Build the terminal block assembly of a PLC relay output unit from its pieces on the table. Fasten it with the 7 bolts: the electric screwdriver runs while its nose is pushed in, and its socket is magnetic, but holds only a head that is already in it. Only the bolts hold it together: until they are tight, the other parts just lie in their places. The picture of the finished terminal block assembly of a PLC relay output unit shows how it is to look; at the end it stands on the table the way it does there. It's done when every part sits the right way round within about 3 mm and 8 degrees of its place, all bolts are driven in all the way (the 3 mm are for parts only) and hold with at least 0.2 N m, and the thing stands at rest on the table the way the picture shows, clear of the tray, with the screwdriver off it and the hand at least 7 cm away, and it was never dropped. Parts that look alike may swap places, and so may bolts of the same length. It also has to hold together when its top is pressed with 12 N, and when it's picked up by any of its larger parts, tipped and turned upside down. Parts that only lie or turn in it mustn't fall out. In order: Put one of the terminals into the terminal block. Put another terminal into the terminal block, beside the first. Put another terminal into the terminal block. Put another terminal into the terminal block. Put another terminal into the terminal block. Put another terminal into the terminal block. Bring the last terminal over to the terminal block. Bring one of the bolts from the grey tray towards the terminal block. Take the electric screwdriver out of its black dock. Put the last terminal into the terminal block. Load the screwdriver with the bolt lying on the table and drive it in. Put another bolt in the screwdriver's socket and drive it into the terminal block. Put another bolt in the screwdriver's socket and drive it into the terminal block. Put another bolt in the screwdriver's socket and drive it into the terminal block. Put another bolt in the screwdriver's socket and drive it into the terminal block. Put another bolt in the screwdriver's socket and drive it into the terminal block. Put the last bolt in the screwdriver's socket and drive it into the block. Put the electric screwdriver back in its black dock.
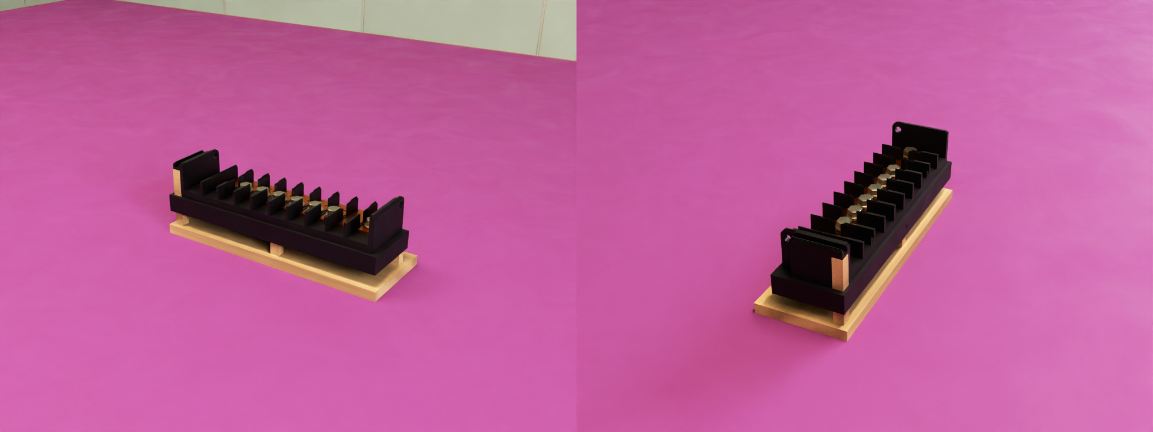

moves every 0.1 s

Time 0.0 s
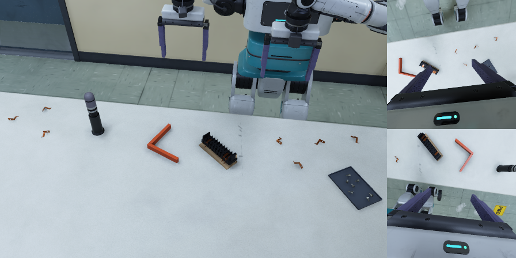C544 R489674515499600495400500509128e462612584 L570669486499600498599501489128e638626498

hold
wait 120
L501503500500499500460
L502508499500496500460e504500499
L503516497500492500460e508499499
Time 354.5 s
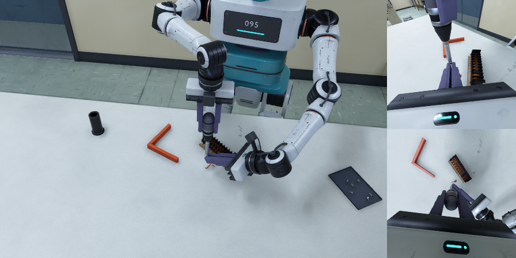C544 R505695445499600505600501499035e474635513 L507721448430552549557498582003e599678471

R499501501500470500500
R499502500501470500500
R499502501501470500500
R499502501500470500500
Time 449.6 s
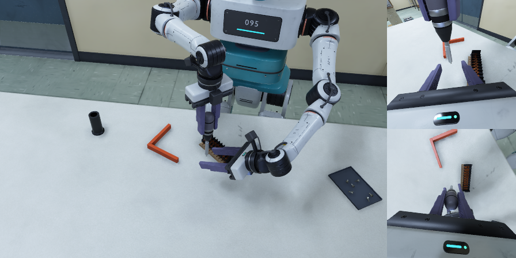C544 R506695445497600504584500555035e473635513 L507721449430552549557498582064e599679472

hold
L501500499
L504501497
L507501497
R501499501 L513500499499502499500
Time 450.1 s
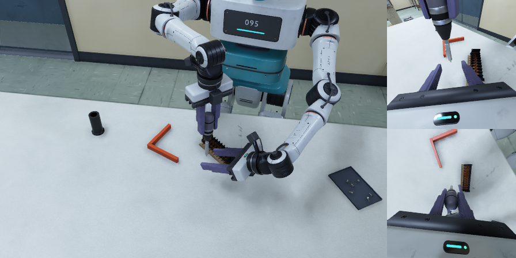C544 R506695445497600504584500555035e473635513 L508721448430552549557498582064e599679472

R503499505 L519498504499505498500
R506499512 L525496513498509497500
R510499520 L527498522497512497500
R514499529 L523502529497513497500
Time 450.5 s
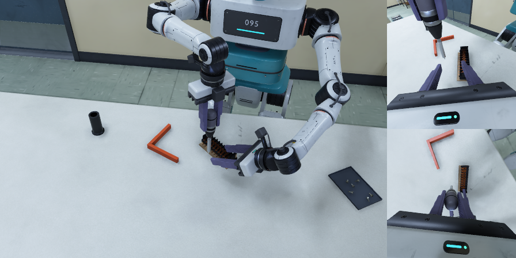C544 R508695450497600504584500555035e469635515 L519720453439556555566499575064e607679471

R516501533 L516508531499512498500
R514504531 L506514526500508499500
R511508525 L498518520500505499500
R508510516e494500503 L494517514e497505502
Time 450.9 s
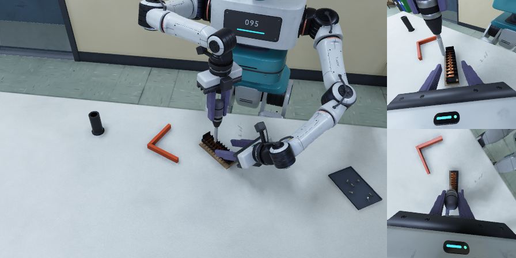C544 R514698463497600503584501555035e462634518 L522726464448559562575498566064e611682472

R505510509 L493514509
R502508504 L494510504
R500508501 L497506502
R500506500 L499503501
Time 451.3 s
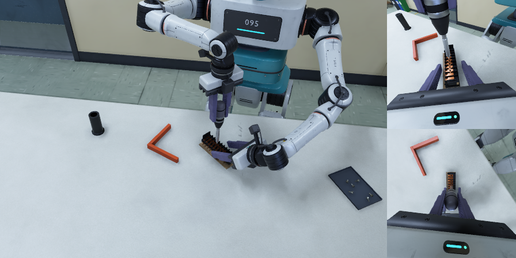C544 R516702466497600504584500555035e461635519 L520731467448559562576498565064e609683472

R500504500
hold
R499500499
R500500499 L500499500500500500460
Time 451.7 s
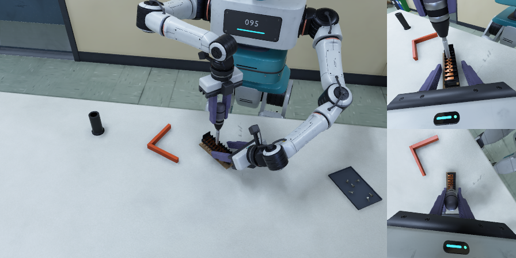C544 R515703465497600504584500555035e461636518 L520731467448559562576498565064e609683472

L500499500500500500460
L500500500499500500460
L500500500499500500460
L500500500500500500490
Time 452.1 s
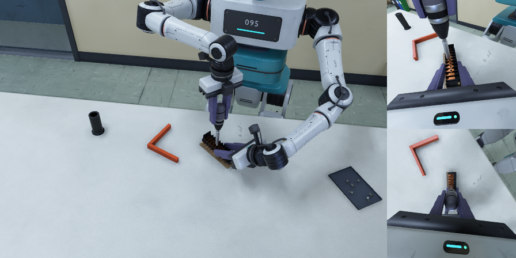C544 R516704465497600504584500555035e461636518 L520731467448559562576498565038e610683472

L500500500500500500490
L500500500500500500490
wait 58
R500499501
R501499502
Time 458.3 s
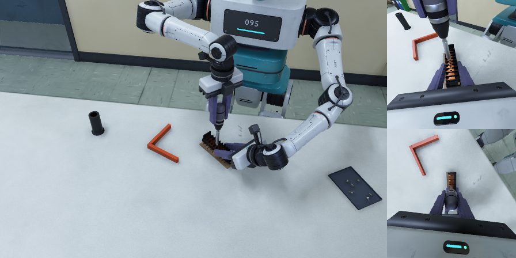C544 R516704465497600504584500555035e461636518 L520731467448559562576498565038e610683472

R502500501
hold
R501501500
R500502501
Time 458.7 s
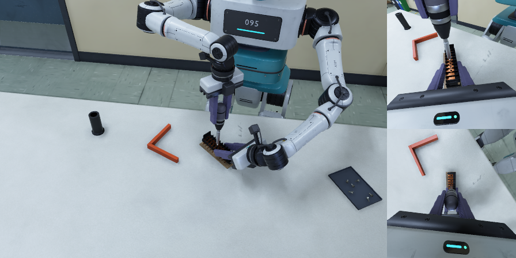C544 R516704466497600504584500555035e461636518 L520731467448559562576498565038e610683472

R500502501
R500501500
hold
R501500500
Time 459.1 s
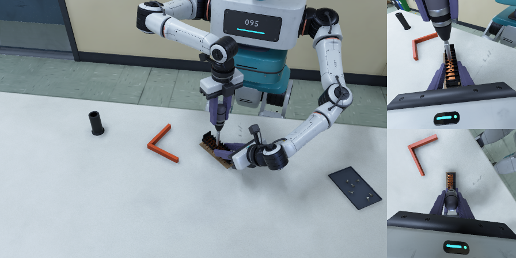C544 R516705466497600504584500555035e461637518 L520731467448559562576498565038e610683472

hold
R500500500
R500500500
R500500500
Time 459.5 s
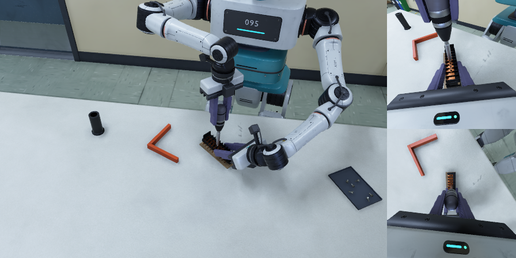C544 R516706466497600504584500555035e461637518 L520731467448559562576498565038e610683472

R500500500
hold
hold
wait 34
R500500500
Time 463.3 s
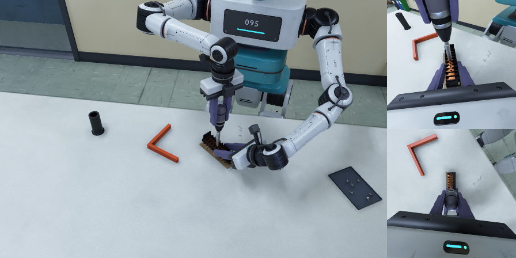C544 R516706466497600504584500555035e461637518 L520731467448559562576498565038e610683472

R500501500
R499502500
R498501499
R499501499
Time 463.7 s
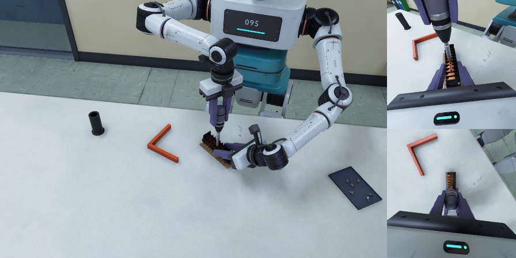C544 R516706466498600504584499555035e461637518 L520731467448559562576498565038e609683472

R500501498
R502501499
R502502500
R502502502
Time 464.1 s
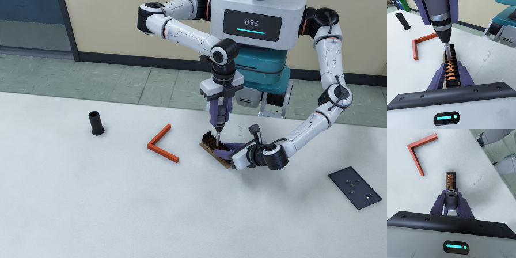C544 R516707466496600504584501555035e462637518 L520731467448559562576498565038e609683472

R501502503
R500501503
R498501503
R498501502
